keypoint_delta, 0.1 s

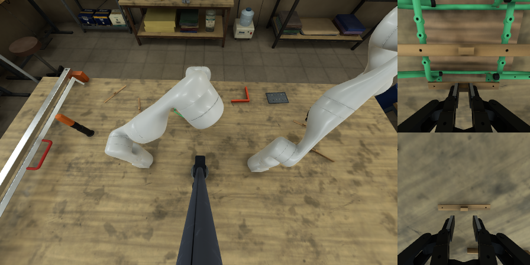R 707 724 407, 0 100 0, 85 0 -52, 34. L -4 723 445, 0 100 0, 100 0 -6, 17. Camera 803, 0 91 41, 100 0 0

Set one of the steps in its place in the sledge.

L500511501496500500505501500
